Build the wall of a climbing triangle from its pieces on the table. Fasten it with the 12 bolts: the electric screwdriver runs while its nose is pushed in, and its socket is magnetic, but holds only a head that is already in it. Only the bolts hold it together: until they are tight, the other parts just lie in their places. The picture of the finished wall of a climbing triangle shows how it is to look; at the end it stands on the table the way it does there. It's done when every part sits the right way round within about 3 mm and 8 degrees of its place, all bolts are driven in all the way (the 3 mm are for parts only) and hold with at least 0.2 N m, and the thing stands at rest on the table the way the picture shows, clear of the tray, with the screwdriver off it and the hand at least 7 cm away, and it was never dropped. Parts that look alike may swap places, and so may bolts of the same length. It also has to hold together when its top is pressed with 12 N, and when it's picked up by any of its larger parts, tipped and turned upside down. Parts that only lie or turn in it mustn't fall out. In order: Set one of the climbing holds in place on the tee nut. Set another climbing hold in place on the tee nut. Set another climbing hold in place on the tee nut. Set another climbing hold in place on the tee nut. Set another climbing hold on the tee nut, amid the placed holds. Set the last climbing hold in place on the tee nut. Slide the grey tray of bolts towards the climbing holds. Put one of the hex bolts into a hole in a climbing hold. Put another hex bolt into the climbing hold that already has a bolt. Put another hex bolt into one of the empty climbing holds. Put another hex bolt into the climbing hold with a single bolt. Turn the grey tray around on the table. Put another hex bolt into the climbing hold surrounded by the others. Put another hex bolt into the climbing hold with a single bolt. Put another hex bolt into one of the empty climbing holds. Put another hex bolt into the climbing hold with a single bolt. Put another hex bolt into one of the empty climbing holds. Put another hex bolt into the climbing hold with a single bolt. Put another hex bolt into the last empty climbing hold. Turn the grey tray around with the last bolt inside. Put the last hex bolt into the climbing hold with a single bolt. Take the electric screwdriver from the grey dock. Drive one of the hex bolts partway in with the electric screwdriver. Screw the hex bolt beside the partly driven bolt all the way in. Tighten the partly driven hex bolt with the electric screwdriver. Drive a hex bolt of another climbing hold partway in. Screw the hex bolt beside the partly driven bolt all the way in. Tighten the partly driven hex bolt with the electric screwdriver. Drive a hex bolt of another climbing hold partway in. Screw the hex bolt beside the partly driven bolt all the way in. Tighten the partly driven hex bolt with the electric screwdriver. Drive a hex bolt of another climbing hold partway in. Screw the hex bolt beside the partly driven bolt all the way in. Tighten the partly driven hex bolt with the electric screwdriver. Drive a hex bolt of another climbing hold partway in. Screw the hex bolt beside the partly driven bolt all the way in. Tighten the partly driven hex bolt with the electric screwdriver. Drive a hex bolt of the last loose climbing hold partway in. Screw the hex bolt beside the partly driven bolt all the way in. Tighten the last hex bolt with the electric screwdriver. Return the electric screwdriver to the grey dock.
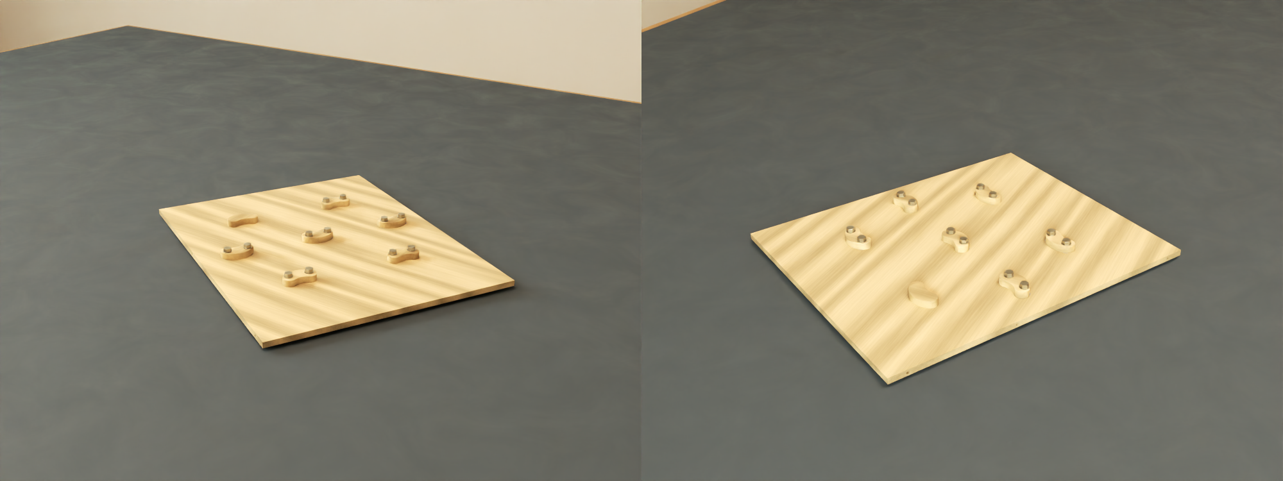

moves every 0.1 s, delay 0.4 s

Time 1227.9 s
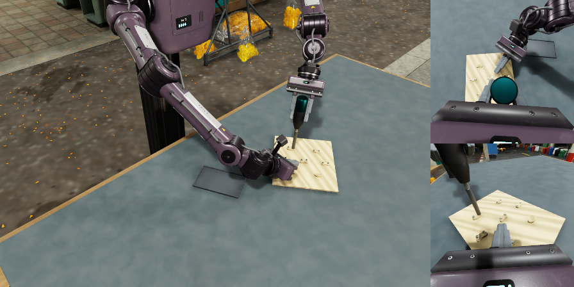C540 R564692453571547552559499419000e459615460 L564660469480582446406500535035e579579579

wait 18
L500498501
L500495501
L500492501
L500490501
L498491501
L495495502
L492498503
L490499502
L490500501
L493501501
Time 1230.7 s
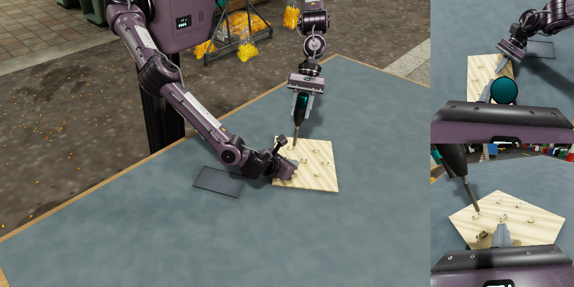C540 R564692453571547552559499419000e459615460 L564657469480582446406500535035e579578580

L497501501
L500502500
L500503500
L499502500
L499502501
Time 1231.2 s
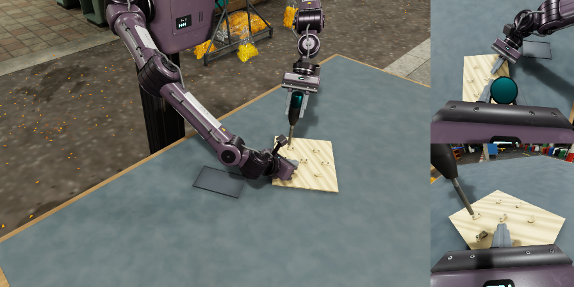C540 R564692453571547552559499419000e459615460 L560657470480582446406500535035e579578580

hold
L500502501
L499503500
L499505500
L499506501
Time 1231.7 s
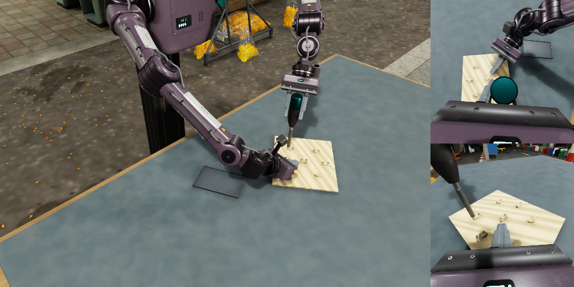C540 R564692453571547552559499419000e459615460 L560659470480582446406500535035e579579579

L500507501
hold
L499503500
hold
L499504500
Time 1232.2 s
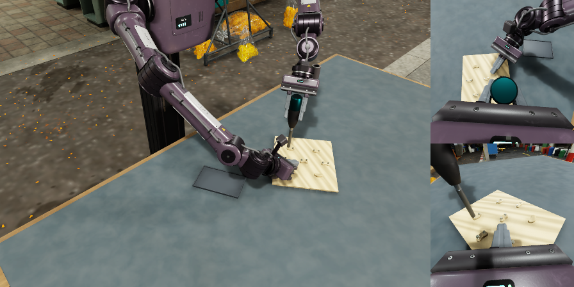C540 R564692453571547552559499419000e459615461 L560659470480582446406500535035e579579579

hold
hold
hold
hold
hold
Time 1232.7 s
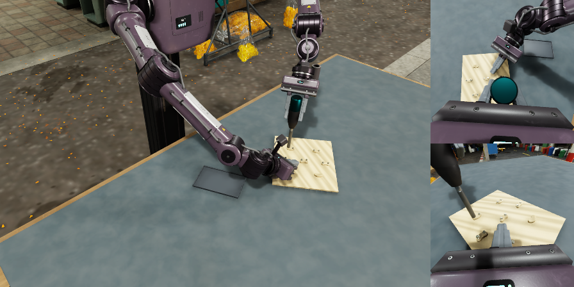C540 R564692453571547552559499419000e459615461 L560660470480582446406500535035e579580579

hold
hold
L499504501
L499504501
L500505501
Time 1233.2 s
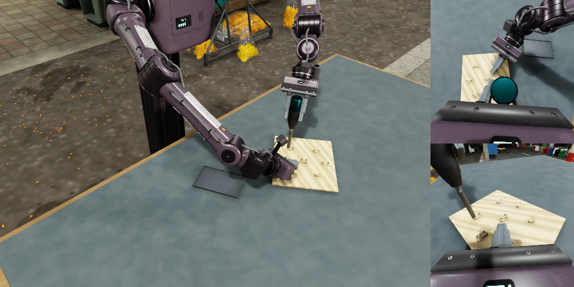C540 R564692453571547552559499419000e459615461 L560660470480582446406500535035e579580579

L500504500
hold
L499504501
hold
hold
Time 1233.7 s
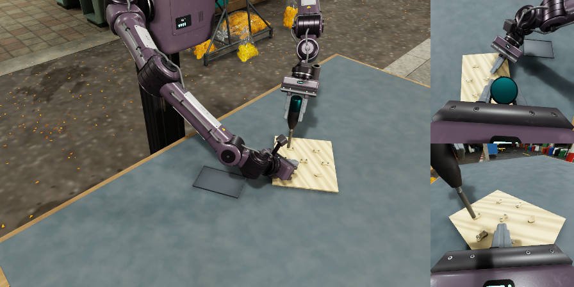C540 R564692453571547552559499419000e459615461 L560660470480582446406500535035e579580579

hold
hold
L500504501
hold
hold
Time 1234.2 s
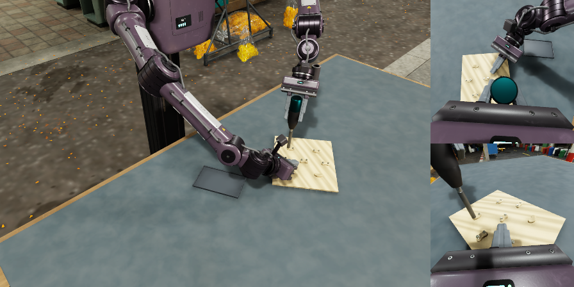C540 R564692453571547552559499419000e459615461 L560661470480582446406500535035e579580579

hold
L499504500
hold
L499504501
L499504501
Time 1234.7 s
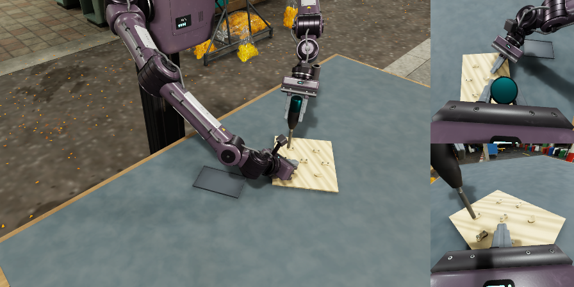C540 R564692453571547552559499419000e459615461 L560661470480582446406500534035e579580579

hold
hold
L499503501
L499500501
L499497501
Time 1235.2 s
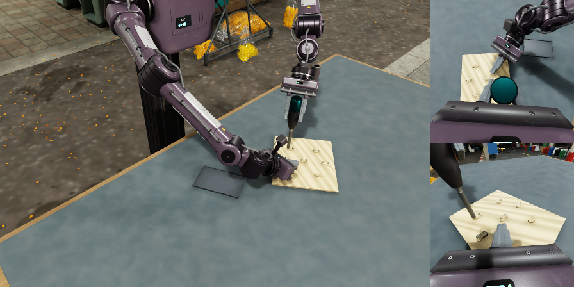C540 R564692453571547552559499419000e459615461 L560661470480582446406500535035e579580579

L499498501
hold
hold
hold
hold
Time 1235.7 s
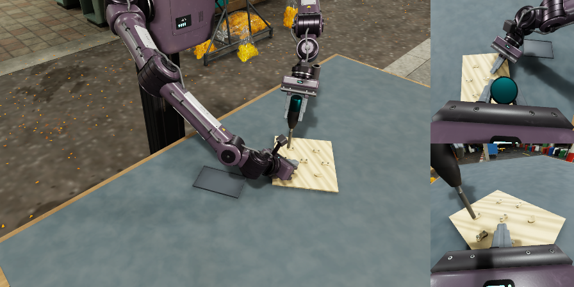C540 R564692453571547552559499420000e459615461 L560660470480582446406500535035e579580579

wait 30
L500497501
L500494501
L500491501
L499489501
L499491500
L497494496
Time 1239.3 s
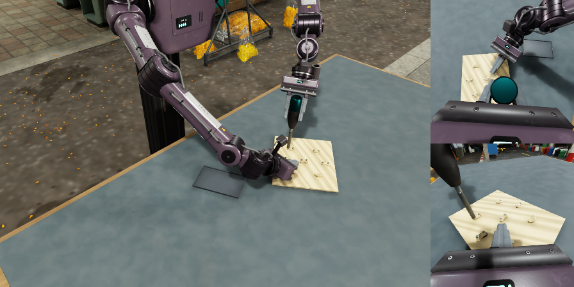C540 R564692453571547552559499420000e459615460 L560660470480582446406500535035e579580579

L494497491
L489498484
L485498480
L484498479
L486499481
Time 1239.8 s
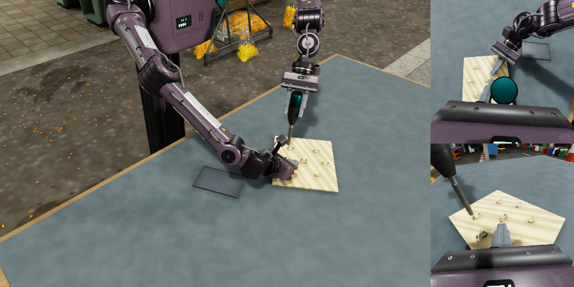C540 R564692453571547552559499419000e459615460 L558656468480582446406500535035e579578578

L490499487
L494499493
hold
L500498500
Le498497497
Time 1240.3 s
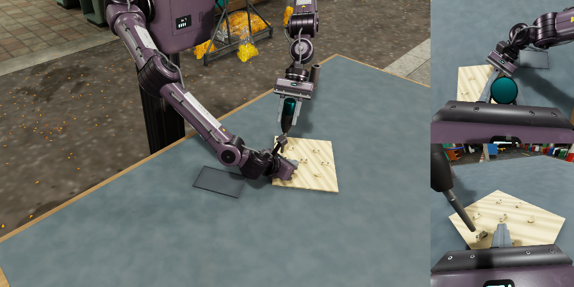C540 R564692453571547552559499419000e459615460 L552656458480582447406500535035e576578569

hold
L499499501
hold
hold
hold
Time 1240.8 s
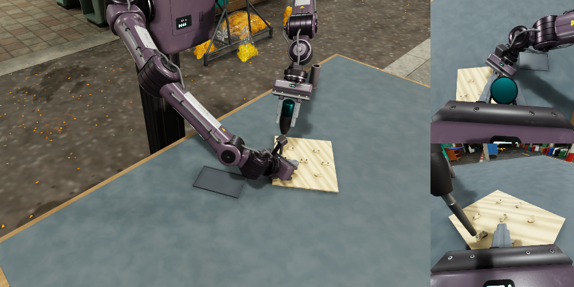C540 R564692453571547552559499419000e459615460 L551656457480582447406500535035e574578566

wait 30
L500501500
L501503500
L501503500
L500502501
L500502501
L501502501
L501502500
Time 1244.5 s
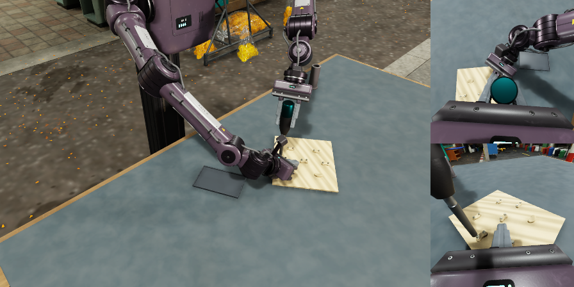C540 R564692453571547552559499419000e459615460 L551657457480582446406500535035e574578566

hold
hold
L499500501
hold
hold
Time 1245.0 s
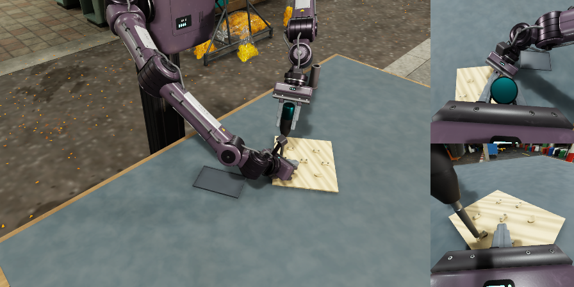C540 R564692453571547552559499419000e459615460 L551658456480582446406500535035e574579566

hold
hold
L499501501
L499502501
hold
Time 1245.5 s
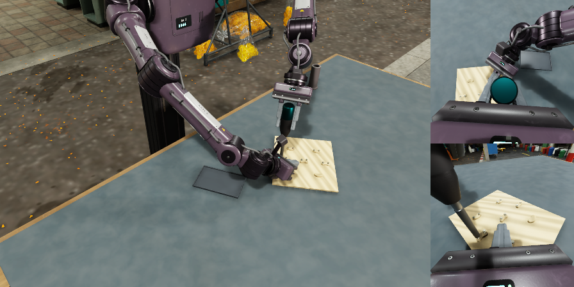C540 R564692453571547552559499419000e459615460 L551658456480582446406500535035e574579566

hold
hold
hold
hold
hold
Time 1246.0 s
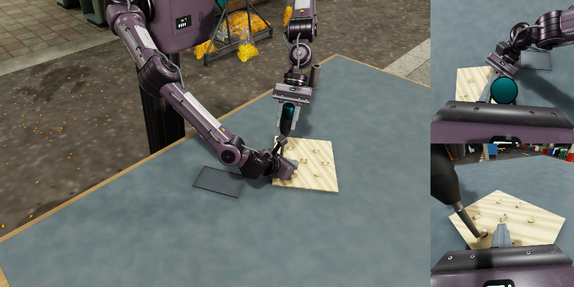C540 R564692453571547552559499419000e459615460 L551659457481582446406501535035e574579566

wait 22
L499500501
L499498501
L499496501
L499494500
L499492500
L499492501
L500494502
hold
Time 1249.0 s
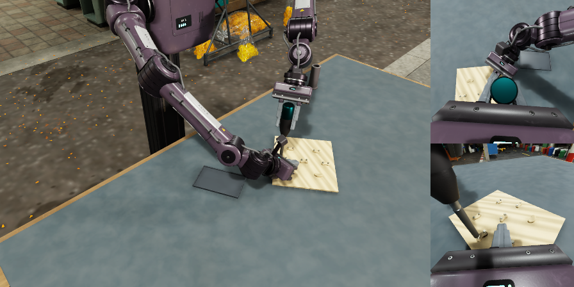C540 R564692453571547552559499420000e459615460 L551658457480582447406500535035e574579566

hold
hold
hold
hold
hold
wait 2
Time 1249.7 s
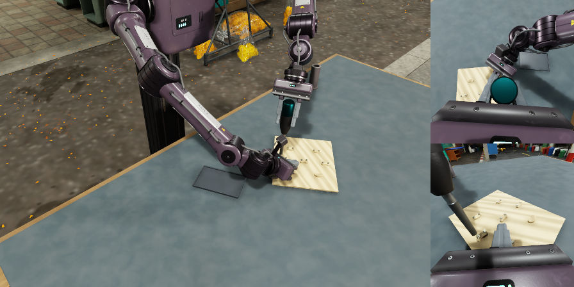C540 R564692453571547552559499419000e459615460 L551656457480582446406500535035e575578566

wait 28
L501499501
L503500502
L505502503
L506502502
L505502502
L502504502
L500505502
L499503501
L499501501
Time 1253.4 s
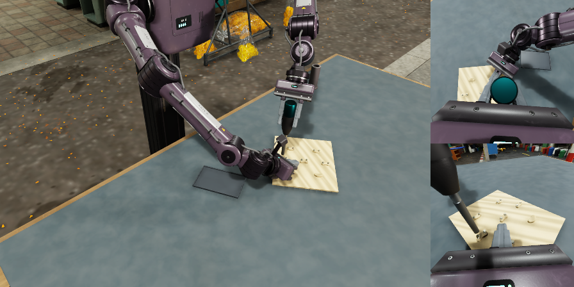C540 R564692453571547552559499419000e459615460 L553657457480582446406500535035e575578567

L498500500
L498500499
L498499499
L498499499
hold
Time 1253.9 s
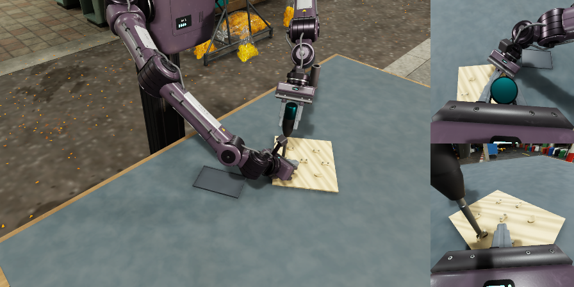C540 R564692453571547552559499419000e459615460 L553659458480582446406500535035e575579567

L499498500
L500496501
L499494501
L497493500
L495494499
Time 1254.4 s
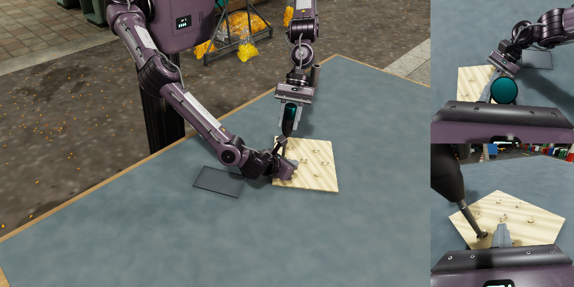C540 R564692453571547552559499419000e459615460 L553659457481582447406500535035e575579566

L495495499
L496496500
hold
hold
hold
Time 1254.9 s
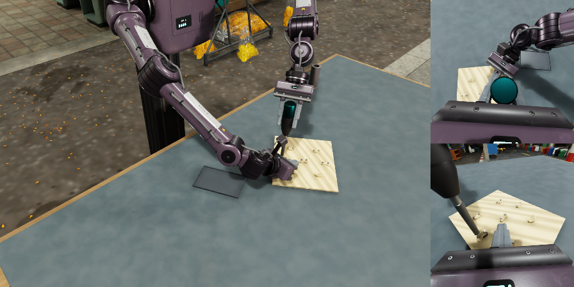C540 R564692453571547552559499419000e459615460 L551657457480582446406500535035e574578566

hold
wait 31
L502499498
L504500496
L504501495
L504501496
